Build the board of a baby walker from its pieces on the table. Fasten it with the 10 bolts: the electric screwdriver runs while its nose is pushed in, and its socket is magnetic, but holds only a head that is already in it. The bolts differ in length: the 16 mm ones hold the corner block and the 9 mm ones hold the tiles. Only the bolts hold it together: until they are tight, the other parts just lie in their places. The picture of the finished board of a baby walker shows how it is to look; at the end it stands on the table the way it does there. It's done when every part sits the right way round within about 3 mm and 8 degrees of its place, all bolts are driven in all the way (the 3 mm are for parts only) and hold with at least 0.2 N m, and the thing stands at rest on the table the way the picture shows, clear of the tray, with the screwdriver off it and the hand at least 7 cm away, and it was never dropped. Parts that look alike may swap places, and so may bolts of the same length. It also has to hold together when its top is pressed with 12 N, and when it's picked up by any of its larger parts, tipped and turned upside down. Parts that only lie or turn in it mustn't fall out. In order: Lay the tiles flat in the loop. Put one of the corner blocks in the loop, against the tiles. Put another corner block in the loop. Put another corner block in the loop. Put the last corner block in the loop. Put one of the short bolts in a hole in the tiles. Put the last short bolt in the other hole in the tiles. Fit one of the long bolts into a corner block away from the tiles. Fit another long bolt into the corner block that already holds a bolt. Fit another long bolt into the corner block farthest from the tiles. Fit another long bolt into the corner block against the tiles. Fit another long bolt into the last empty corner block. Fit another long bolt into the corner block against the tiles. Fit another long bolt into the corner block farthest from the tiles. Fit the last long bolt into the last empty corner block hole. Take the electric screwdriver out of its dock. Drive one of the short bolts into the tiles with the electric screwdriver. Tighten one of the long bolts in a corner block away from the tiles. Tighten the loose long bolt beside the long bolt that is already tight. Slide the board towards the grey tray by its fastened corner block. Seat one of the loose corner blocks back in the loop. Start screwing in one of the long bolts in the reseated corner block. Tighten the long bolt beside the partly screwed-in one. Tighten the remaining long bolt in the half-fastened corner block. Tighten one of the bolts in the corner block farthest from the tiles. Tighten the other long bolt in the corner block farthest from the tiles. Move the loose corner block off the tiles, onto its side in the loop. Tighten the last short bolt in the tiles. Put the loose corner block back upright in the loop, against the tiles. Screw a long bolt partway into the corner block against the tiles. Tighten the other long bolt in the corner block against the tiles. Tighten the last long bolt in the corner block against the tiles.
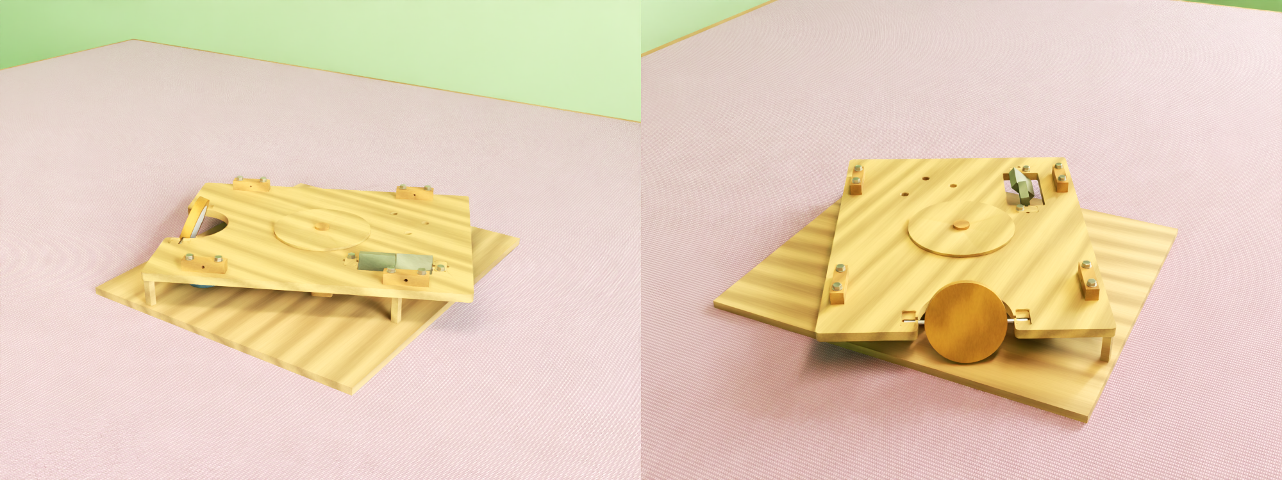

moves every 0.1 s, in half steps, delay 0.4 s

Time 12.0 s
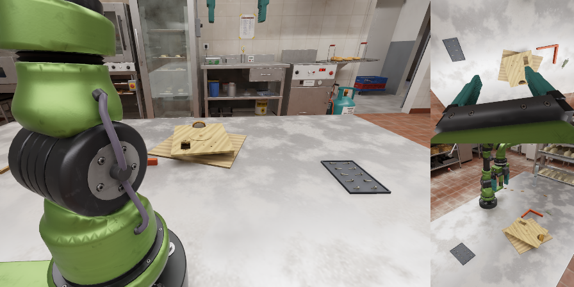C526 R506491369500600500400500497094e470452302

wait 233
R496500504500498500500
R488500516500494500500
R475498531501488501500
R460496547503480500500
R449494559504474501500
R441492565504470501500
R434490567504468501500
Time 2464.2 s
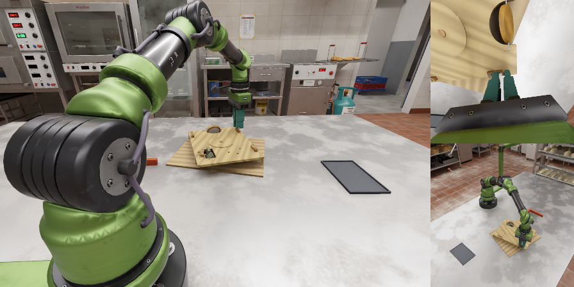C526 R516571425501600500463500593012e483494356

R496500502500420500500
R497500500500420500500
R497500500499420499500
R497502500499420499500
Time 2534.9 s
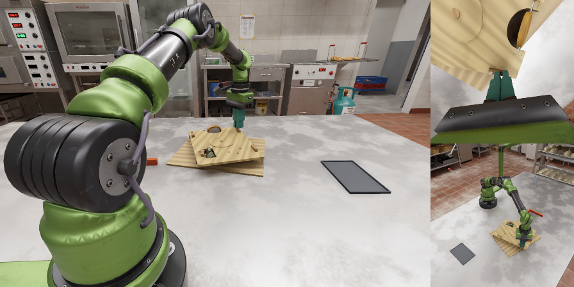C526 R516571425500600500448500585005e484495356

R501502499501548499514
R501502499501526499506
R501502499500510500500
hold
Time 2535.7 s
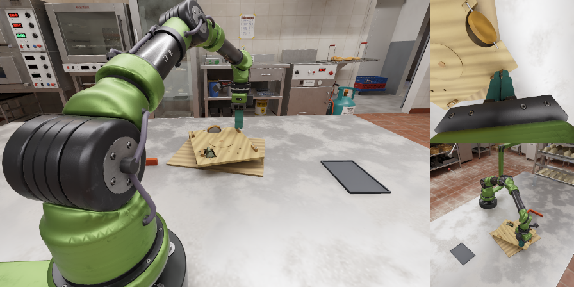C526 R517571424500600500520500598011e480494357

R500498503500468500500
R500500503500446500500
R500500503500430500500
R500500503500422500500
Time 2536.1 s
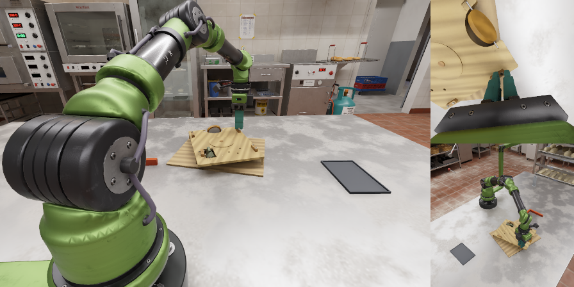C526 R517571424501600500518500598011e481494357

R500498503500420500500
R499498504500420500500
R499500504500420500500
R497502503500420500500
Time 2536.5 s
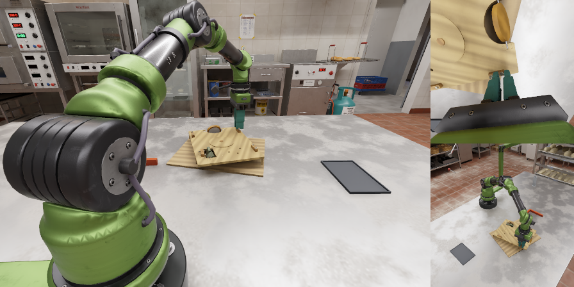C526 R517571424501600500476500597011e482495357

R497500503500420500500
R497498500500420500500
R496498502500420500500
R496500502499420499500
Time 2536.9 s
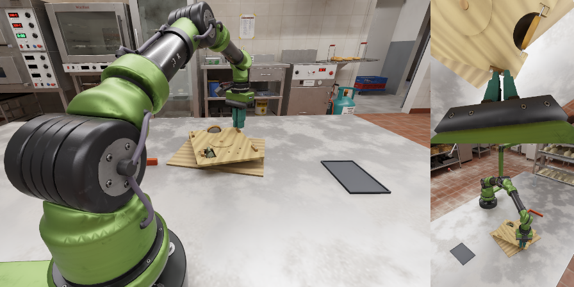C526 R516571425500600500426500567011e485495356

R494500500499420499500
R493500499500420500500
R494500500500420500500
R496502499500420500500
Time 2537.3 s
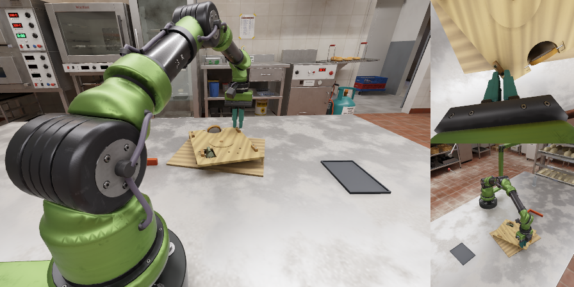C526 R516570426500600501401500514011e487494355

R497502497497420500500
R497500497499420499500
R498500496500422500500
R498500496500422500500
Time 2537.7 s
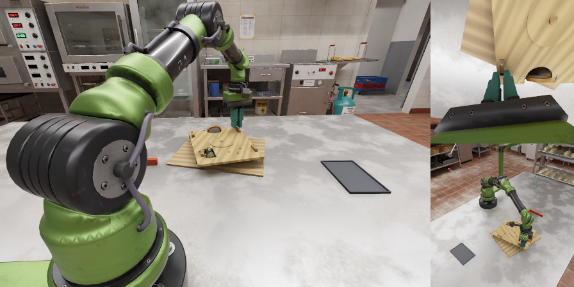C526 R514570426501600500410501457011e488494354

R498500496500420500500
R498500496500420500500
R498500496500420500500
R498500496500420500500
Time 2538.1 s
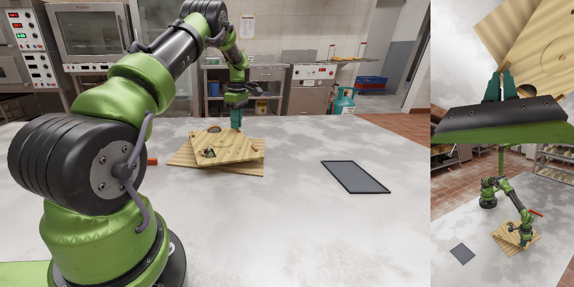C526 R514571425501600500443500418011e490493353

R501500496499422499500
R501500499499434499500
R501500499500452500500
R501500499500474500500
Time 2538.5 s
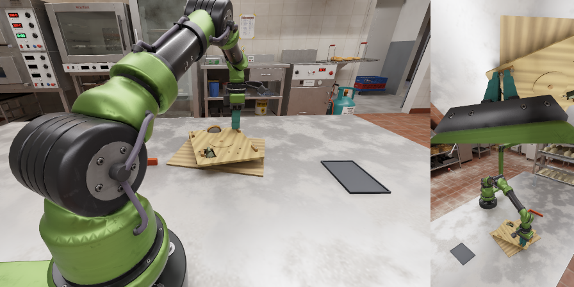C526 R513571424500600500505500400011e492492352

R500498500500490500500
Re507504498
hold
hold
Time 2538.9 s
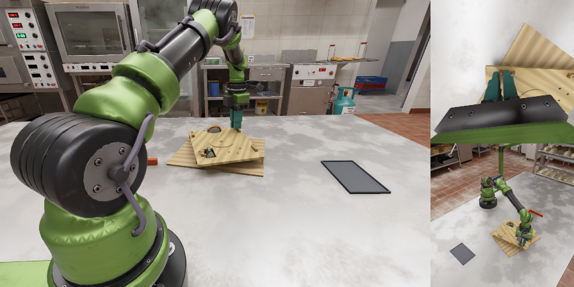C526 R514571423501600500547500412011e494492351

hold
hold
hold
hold
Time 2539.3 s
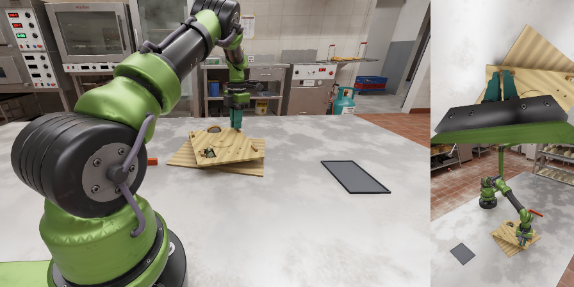C526 R514571423501600500548500413011e495492350

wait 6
R500500500500500500497
R500500500500500500508
hold
R500500500500500500497
hold
hold
R500500500500500500497
hold
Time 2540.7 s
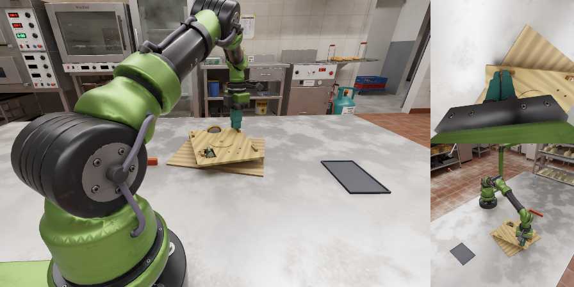C526 R514571423501600500548500412007e495492350

hold
hold
R500500500500506500500
R499502501500522500500
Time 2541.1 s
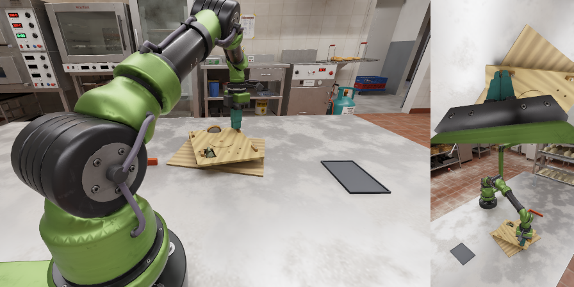C526 R514571423501600500548500412005e495492350

R500502503500540500500
R500502503500560500500
R499502504501574501500
R499502504501580501500
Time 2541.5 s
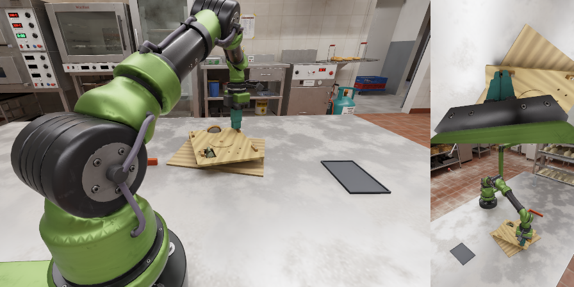C526 R514571423501600500545500411005e495492350

R499502504500580500500
R500502503500580500500
R502500504500580500500
R502502504500580500500
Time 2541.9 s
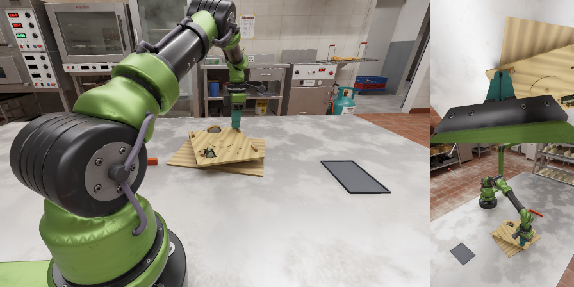C526 R513571424500600500501500400005e494493351

R502502504500580500500
R503500503501580501500
R503500503501580501500
R503500503500580500500
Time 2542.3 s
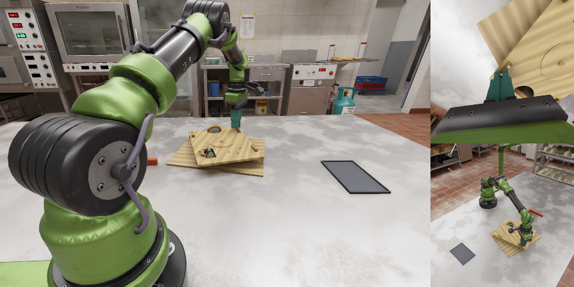C526 R514571425500600500445500417005e491493353

R504500501500580500500
R506500500500580500500
R506500500501580499500
R506500500501580499500
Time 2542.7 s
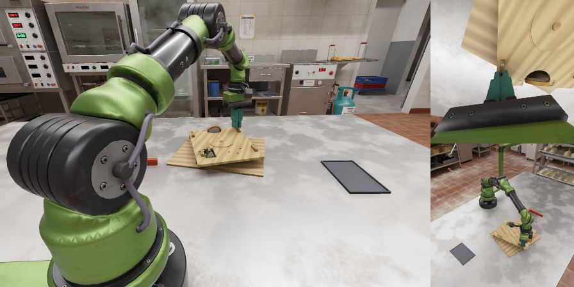C526 R514571425500600500408500462005e489494354

R504500498500580500500
R504500498500580500500
R504500498500580500500
R504500498500580500500
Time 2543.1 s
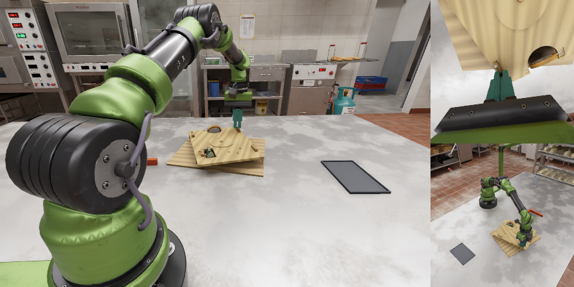C526 R515571425501600500402500520005e487494355

R504500498501580499500
R506500497501580499500
R504500496501580499500
R504500496500580500500
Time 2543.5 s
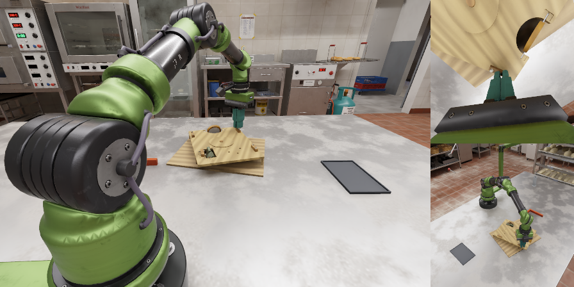C526 R516571425500600500430500571005e485495356

R503500497500574500500
R503500497501558499500
R501500499501538499506
R501500499500518500500
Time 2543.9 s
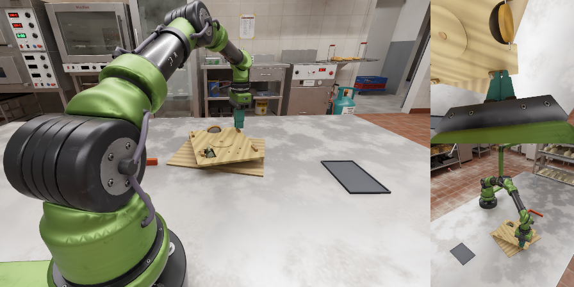C526 R516571424500600500474500597005e483494357

hold
hold
hold
hold
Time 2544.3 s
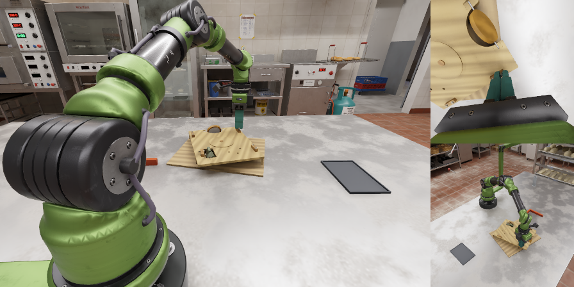C526 R517571424500600500519500598005e481494357

R499500501500494500500
R499500501500480500500
R499500501500460500500
R497500503500440500500
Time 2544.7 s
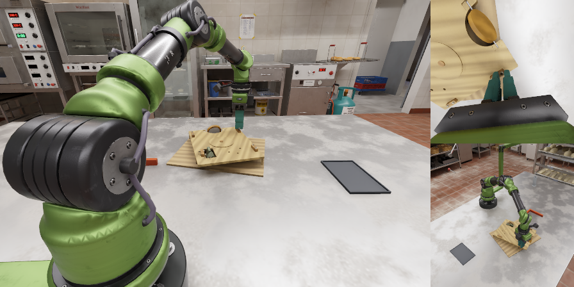C526 R517571424500600500519500598011e481494357

R499500504500426500500
R499500504500420500500
R499500504500420500500
R499498504500420500500
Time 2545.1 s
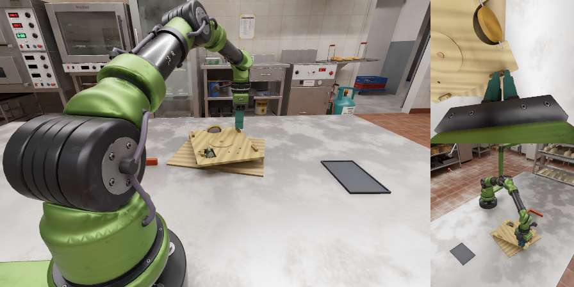C526 R517571424500600500498500600011e482494357

R497498503499420499500
R497500503499420499500
R496500502500420500500
R496500502500420500500
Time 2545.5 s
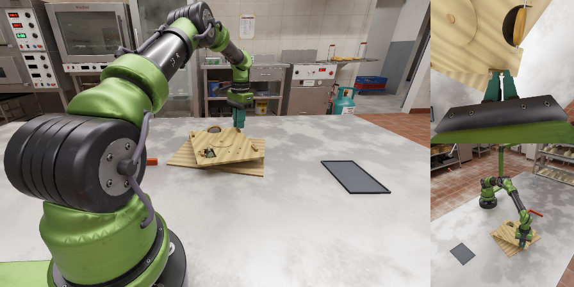C526 R516571425500600500444500583011e484495356

R497500500500420500500
R497500500500420500500
R497500500500420500500
R496500499500420500500
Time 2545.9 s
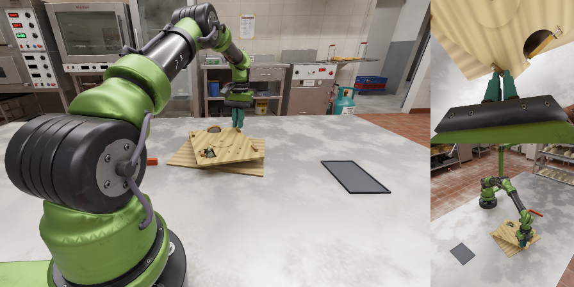C526 R516571425500600500407500537011e486495356

R496500499500420500500
R496500499499420499500
R497502497499420499500
R497502497500420500500
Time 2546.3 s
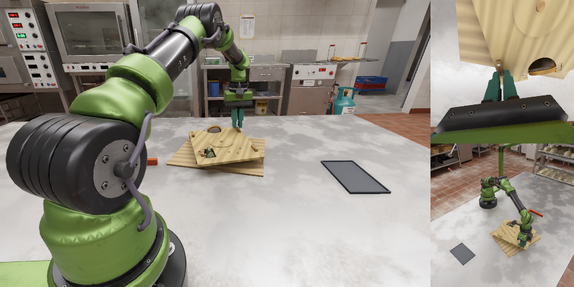C526 R515571425500600500402500479011e488494355

R497500497500420500500
R498500496500420500500
R498500496499422501500
R498498496499420499500
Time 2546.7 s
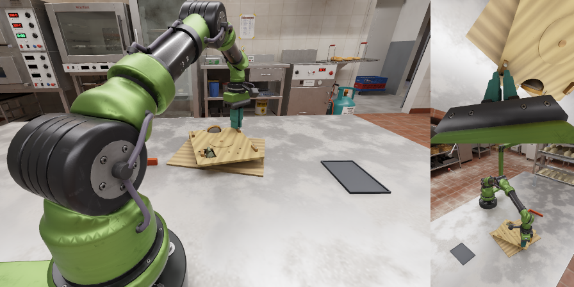C526 R514571425501600500431500428011e490494354

R499500499500420500500
R500500497500420500500
R500500497500426500500
R500500497500442500500
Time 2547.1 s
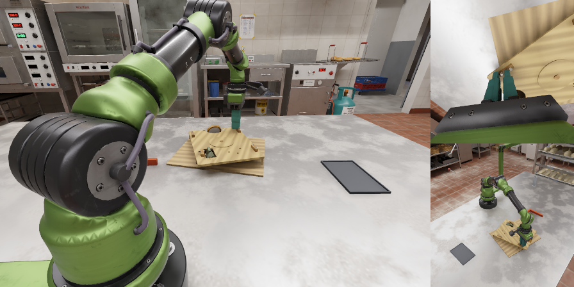C526 R513571424500600500482500402011e492493352

R501500499500462500500
R501500499500480500500
R500500500
hold
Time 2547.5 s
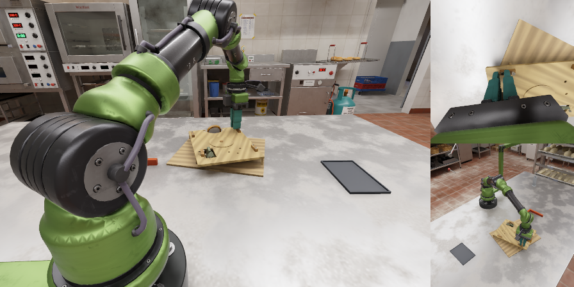C526 R513571424500600500537500407011e494492351

hold
hold
hold
hold
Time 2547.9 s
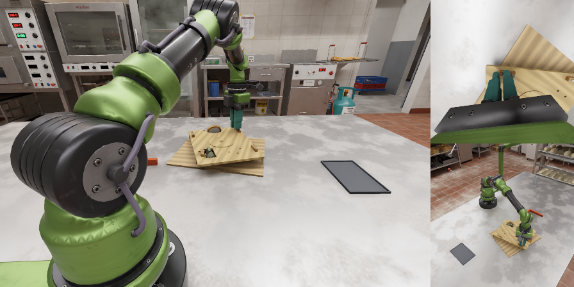C526 R514571424500600500549500413011e495492351

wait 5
R500500500500500500497
hold
hold
hold
R500500500500500500497
hold
R499500501500504500500
R499500501500518500500
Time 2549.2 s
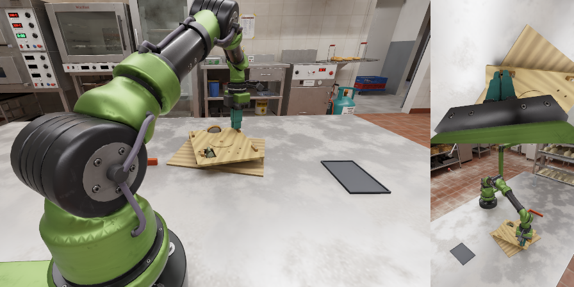C526 R514571423500600500548500412006e495492351

R499500501500536500500
R499500501500556500508
R500500503500572500500
R500500503500580500500
